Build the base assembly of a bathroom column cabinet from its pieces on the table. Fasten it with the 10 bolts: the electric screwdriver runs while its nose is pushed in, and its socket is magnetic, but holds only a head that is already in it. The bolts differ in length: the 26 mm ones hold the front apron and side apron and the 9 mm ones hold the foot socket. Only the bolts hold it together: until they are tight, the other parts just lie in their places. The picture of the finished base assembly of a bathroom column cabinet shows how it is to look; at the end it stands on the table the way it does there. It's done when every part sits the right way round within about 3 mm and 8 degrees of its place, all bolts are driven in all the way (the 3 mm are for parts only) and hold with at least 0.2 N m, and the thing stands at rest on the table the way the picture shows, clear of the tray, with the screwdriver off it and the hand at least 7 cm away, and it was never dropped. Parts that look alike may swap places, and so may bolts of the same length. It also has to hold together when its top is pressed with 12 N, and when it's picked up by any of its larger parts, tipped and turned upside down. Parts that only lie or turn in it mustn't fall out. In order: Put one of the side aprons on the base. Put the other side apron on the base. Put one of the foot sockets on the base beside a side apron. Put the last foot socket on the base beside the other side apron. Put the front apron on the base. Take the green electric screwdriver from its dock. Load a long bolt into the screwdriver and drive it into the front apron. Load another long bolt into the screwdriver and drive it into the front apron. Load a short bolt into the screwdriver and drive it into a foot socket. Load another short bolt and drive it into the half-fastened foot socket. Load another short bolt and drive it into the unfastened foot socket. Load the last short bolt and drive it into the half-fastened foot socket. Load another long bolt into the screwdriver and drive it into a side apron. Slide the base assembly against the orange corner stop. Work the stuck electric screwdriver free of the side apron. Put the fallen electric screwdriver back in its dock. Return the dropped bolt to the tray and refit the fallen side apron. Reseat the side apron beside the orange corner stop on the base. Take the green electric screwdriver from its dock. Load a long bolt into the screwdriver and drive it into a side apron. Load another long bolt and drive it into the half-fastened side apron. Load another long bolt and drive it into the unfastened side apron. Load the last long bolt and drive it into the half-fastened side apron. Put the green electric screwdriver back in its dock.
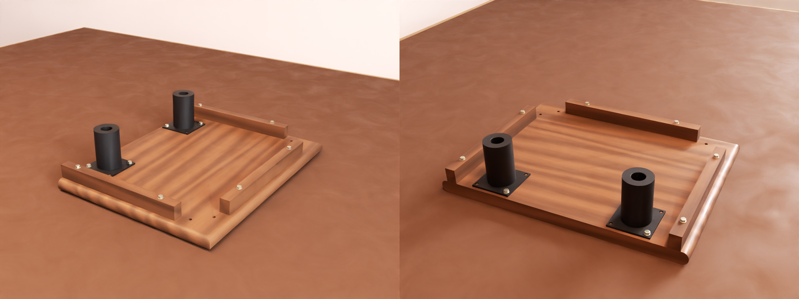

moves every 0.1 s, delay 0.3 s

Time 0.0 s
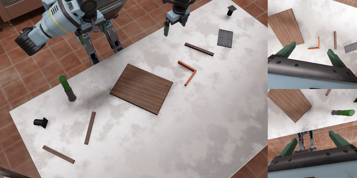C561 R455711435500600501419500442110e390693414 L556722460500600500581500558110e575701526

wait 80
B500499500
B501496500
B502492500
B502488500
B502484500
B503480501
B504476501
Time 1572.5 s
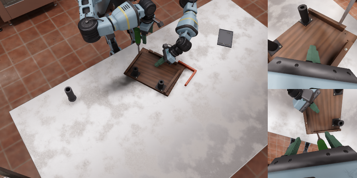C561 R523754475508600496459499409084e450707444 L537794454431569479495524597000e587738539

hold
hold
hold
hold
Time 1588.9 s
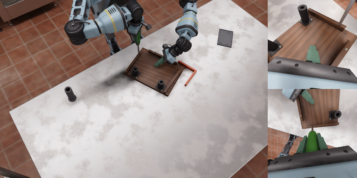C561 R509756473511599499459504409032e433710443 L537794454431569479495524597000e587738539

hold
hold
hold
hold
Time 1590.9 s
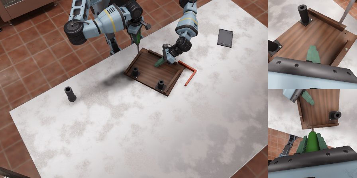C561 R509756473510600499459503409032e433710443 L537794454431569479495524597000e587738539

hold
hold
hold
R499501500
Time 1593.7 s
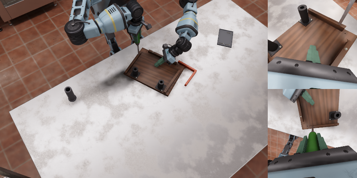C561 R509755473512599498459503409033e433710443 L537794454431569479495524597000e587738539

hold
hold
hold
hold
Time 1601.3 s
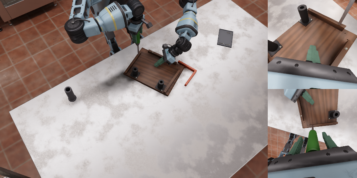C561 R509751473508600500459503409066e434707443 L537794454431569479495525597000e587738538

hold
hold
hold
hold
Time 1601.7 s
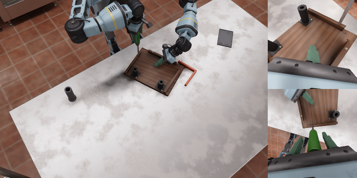C561 R509751473508600500459503409066e434707443 L537794454431569479495524597000e587738538

hold
hold
hold
hold
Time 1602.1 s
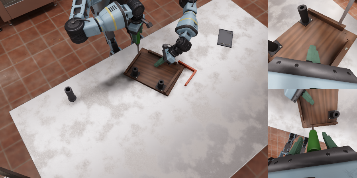C561 R509751473508600500459503409066e434707443 L537794454431569479495524597000e587738538

hold
hold
hold
hold
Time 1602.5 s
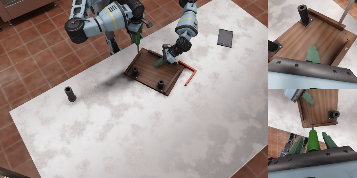C561 R509751473508600500459503409066e434707443 L537794454431569479495524597000e587738538

hold
hold
hold
hold
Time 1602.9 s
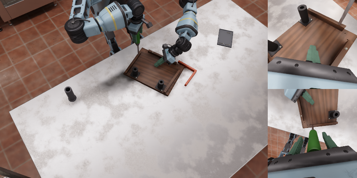C561 R509751473508600500459503409066e434707443 L537794454431569479495525597000e587738538

hold
hold
hold
hold
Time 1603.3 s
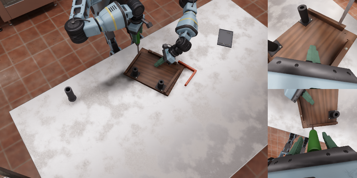C561 R509751473508600500459503409066e434707443 L537794454431569479495525597000e587738538

hold
hold
hold
hold
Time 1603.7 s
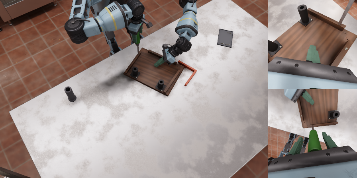C561 R509751473508600500459503409066e434707443 L537794454431569479495525597000e587738538

hold
hold
hold
hold
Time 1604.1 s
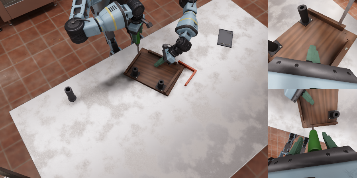C561 R509751473508600500459503409066e434707443 L537794454431569479495525597000e587738538

hold
hold
hold
hold
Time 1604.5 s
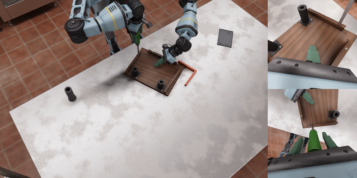C561 R509751473508600500459503409066e434707443 L537794454431569479495525597000e587738538

hold
hold
hold
hold
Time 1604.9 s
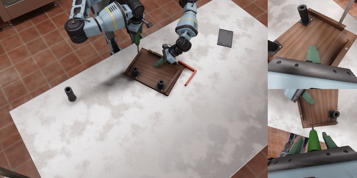C561 R509751473508600500459503409066e434707443 L537794454431569479495525597000e587738538

hold
hold
hold
hold
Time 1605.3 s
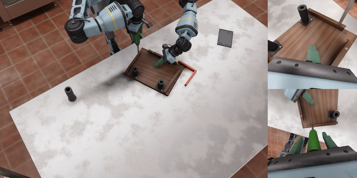C561 R509751473508600500459503409066e434707443 L537794454431569479495525597000e587738538

hold
hold
hold
hold
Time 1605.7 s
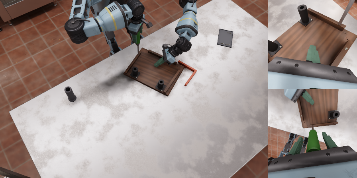C561 R509751473508600500459503409066e434707443 L537794454431569479495525597000e587738538

hold
hold
R500501498501502501500
R498501499502516504500
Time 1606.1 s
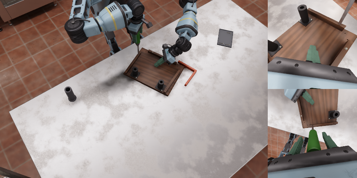C561 R509751473508600500459503409066e434707443 L537794454431569479495525597000e587738538

R495500499503533508500
R495500499503541506500
R497500499501543502500e499494500
R498501499500543501500
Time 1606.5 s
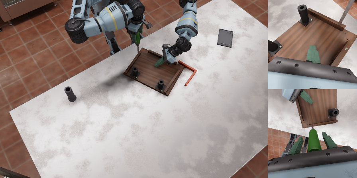C561 R508751473504600501443503418066e436707443 L537794454431569479495525597000e587738538

R499500499500543500500
R501500498500542500500
R501501498501543500500e498495501
R501501498501543500500
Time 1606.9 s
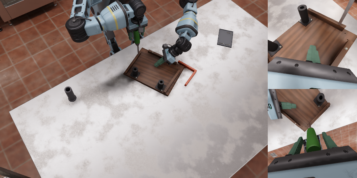C561 R506751474500600501405500470066e436705443 L537794454431569479495525597000e587739539

R501501498500543500500
R500503498500542500500
R501501498500542500500e499495500
R501500498500543500500
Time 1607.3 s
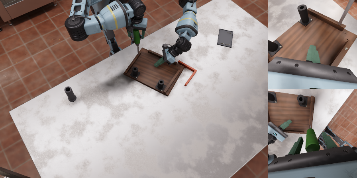C561 R506751473500600501406500534066e435703444 L537794454431569479495525597000e586738538

R502500498500543500500
R501501498500543500500
R501501498500543500500e499495501
R501500498500543500500 Le498505500
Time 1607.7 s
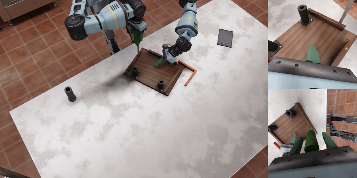C561 R506751474500600500447500585066e435702444 L537794454431569479495525597000e587738538

R501501498500540500500 Le502508500
R500503499501526500500 Le505512500
Re499498500
R500500499500501500500 Le501507500
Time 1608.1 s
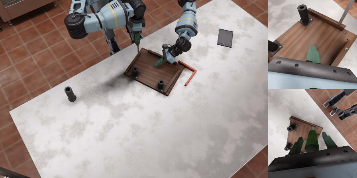C561 R506751473499600500509500600066e436700444 L537794454431569479495525597000e585737538

hold
hold
hold
hold
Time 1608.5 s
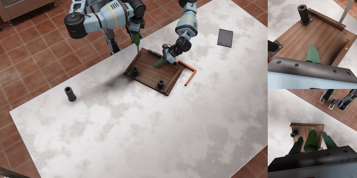C561 R506751474500600500525500597066e435701444 L537794454431569479495525597000e587739538

hold
hold
hold
hold
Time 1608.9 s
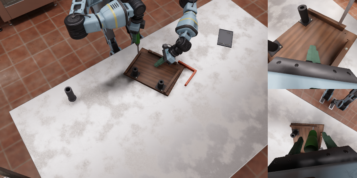C561 R506751474500600500525500597066e435701444 L537794454431569479495525597000e587738538

hold
hold
hold
hold
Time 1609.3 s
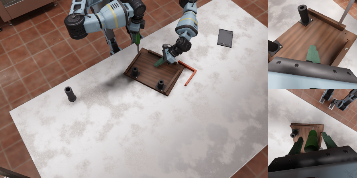C561 R506751474500600500524500597066e435701444 L537794454431569479495525597000e587738538

hold
hold
hold
hold
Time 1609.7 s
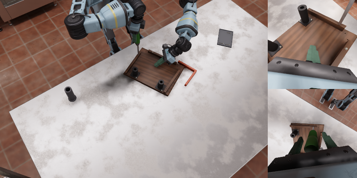C561 R506751474500600500524500597066e435701444 L537794454431569479495525597000e587738538

hold
hold
hold
hold
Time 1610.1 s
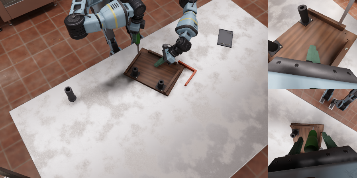C561 R506751474500600500524500597066e435701444 L537794454431569479495525597000e587738538

hold
hold
hold
hold
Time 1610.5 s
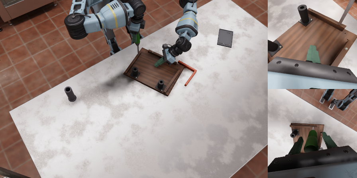C561 R506751474500600500524500597066e435701444 L537794454431569479495525597000e587738538

hold
hold
hold
hold
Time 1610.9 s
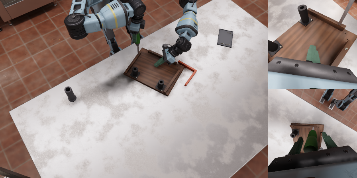C561 R506751474500600500524500597066e435701444 L537794454431569479495525597000e587738538

hold
hold
hold
hold
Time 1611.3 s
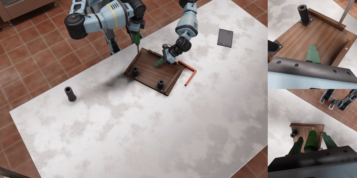C561 R506751474500600500524500597066e435701444 L537794454431569479495525597000e587738538

hold
hold
hold
hold
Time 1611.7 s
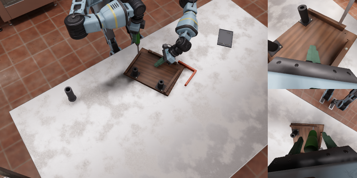C561 R506751474500600500524500597066e435701444 L537794454431569479495525597000e587738538

hold
hold
hold
hold
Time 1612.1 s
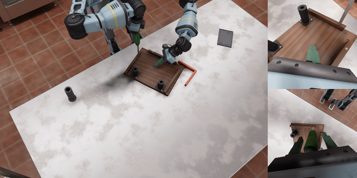C561 R506751474500600500524500597066e435701444 L537794454431569479495525597000e587738538

hold
hold
hold
hold
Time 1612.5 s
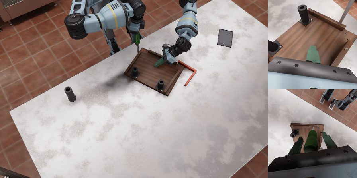C561 R506751474500600500524500597066e435701444 L537794454431569479495525597000e587738538

hold
hold
hold
R502501499500500500470
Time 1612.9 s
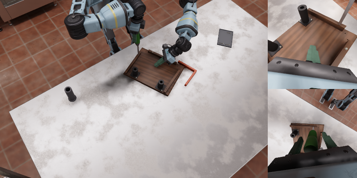C561 R506751474500600500524500597066e435701444 L537794454431569479495525597000e587738538

R504502500
R504502500501501501500
R502501499
R500501497500500500500e499496501
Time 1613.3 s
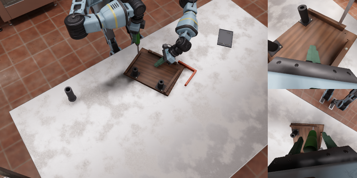C561 R506751474500600500524500597057e436701444 L537794454431569479495525597000e587738538

R500501495
R500501494500496500500
R500502494500488500500
R501500494500483500500
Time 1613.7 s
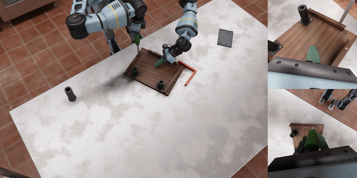C561 R507751474499600500525500597036e436699444 L537794454431569479495525597000e586738538

R501501495501482500500
R502501496501481500500
R502501497500481500500
R503501497500482500500
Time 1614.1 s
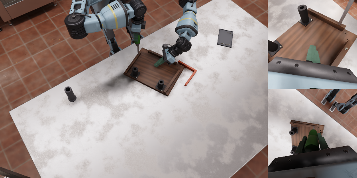C561 R507751472500600500506500600036e435701444 L537794454431569479495525597000e586738538

R503501497500482500500
R503500497500482500500
R502500497500482500500
R502501497500482500500
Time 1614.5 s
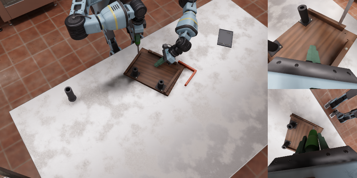C561 R508751471500600501478499597036e436702444 L537794454431569479495525597000e586738538

R502502497500482500500e501499500
R503502498500481500500
R503501498500481500500
R503500497500482500500
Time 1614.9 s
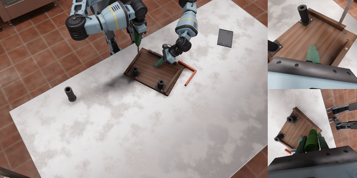C561 R508751471500600500451500587036e436702444 L537794454431569479495525597000e587738538

R502501497500482501500
R503501498500482501500
R503501498501482500500
R503501498501482500500
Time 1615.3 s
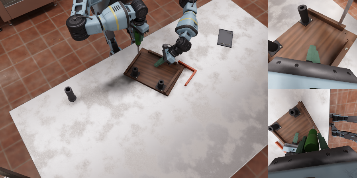C561 R509751470500600500428500570036e437703443 L537794454431569479495525597000e587738538

R503501498500482500500
R502500499500482500500e501498500
R502500499500482500500
R502501499500482500500
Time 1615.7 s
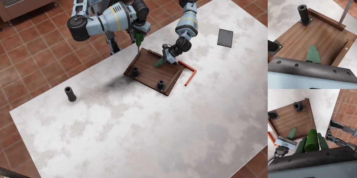C561 R510751470500600501412499547036e438704443 L537794454431569479495525597000e587738538

R502501499500482500500
R502501499500481500500
R503502499501481500500
R503502500501482500500
